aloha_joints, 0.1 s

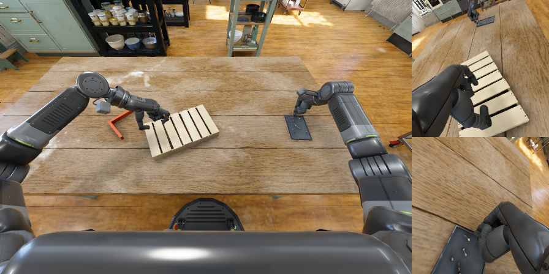R joints 49 46 -28 64 48 -68 8, 589 -469 777, -14 2 -99, 98 -15 -14, 0, tips 21 44 81, 18 45 123, 6 43 74, -10 40 66, -22 39 59. L joints 56 57 -49 106 100 -72 -22, 423 192 889, -20 -12 -97, -43 90 -2, 29, tips 17 -16 107, 16 -78 108, 6 -44 74, -10 -40 66, -21 -39 60. Torso joints 247. Base. Head 0 53. Camera 105 1 1321, 53 0 -85, 0 -100 0
[0.977, 0.999, -0.851, 1.852, 1.741, -1.255, -0.387, 0.30, 0.017, -0.016, 0.107, 0.016, -0.078, 0.108, 0.006, -0.044, 0.074, -0.010, -0.040, 0.066, -0.021, -0.039, 0.060, 0.848, 0.796, -0.496, 1.110, 0.834, -1.178, 0.144, 0.00, 0.021, 0.044, 0.081, 0.018, 0.045, 0.123, 0.006, 0.043, 0.074, -0.010, 0.040, 0.066, -0.022, 0.039, 0.059, 0.247, 0.000, 0.000, 0.000, 0.001, 0.931]

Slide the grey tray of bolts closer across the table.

[0.977, 0.999, -0.851, 1.853, 1.741, -1.255, -0.387, 0.30, 0.016, -0.016, 0.107, 0.016, -0.078, 0.108, 0.006, -0.043, 0.074, -0.010, -0.040, 0.066, -0.021, -0.039, 0.059, 0.877, 0.788, -0.501, 1.092, 0.828, -1.198, 0.136, 0.00, 0.021, 0.045, 0.081, 0.014, 0.049, 0.124, 0.006, 0.043, 0.074, -0.010, 0.040, 0.066, -0.021, 0.039, 0.059, 0.247, 0.000, 0.000, 0.000, 0.001, 0.931]
